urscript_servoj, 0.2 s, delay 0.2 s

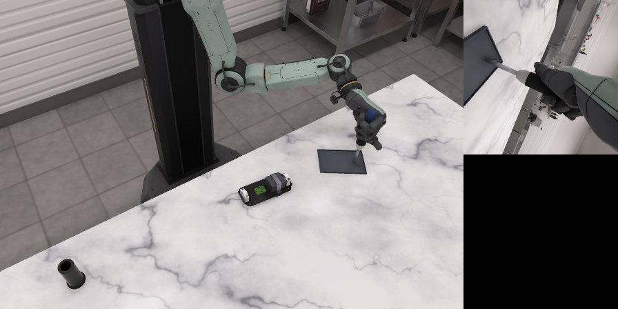R joints -51 9 97 -67 -73 -13, 578 249 147, 56 -76 -33, 80 60 -2, 0, tips 80 114 95, 28 38 83, 6 37 69, -16 38 60. Torso joints 625. Camera 1016 -461 996, -55 34 -76, 53 85 0
servoj([-0.8957, 0.1622, 1.6955, -1.1673, -1.2700, -0.2225])
rq_move(255)
set_thumb([0.080, 0.114, 0.095])
set_index([0.028, 0.038, 0.083])
set_middle([0.006, 0.037, 0.069])
set_ring([-0.016, 0.038, 0.060])
set_torso([0.625])

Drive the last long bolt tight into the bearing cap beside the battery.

servoj([-0.7944, 0.0500, 1.8298, -0.9469, -0.9463, -0.4514])
set_thumb([0.079, 0.114, 0.096])
set_index([0.029, 0.038, 0.078])
set_middle([0.006, 0.040, 0.069])
set_ring([-0.016, 0.041, 0.058])
